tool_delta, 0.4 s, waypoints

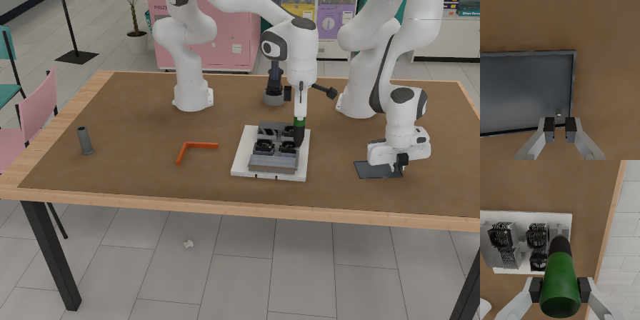R 170 691 1206, 2 100 -1, -14 0 -99, 37. L 511 913 1197, 13 99 0, 99 -13 2, 11. Camera 939, -2 59 81, 100 3 0

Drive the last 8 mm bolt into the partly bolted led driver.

R500500499500500500463 L500499507499500500500
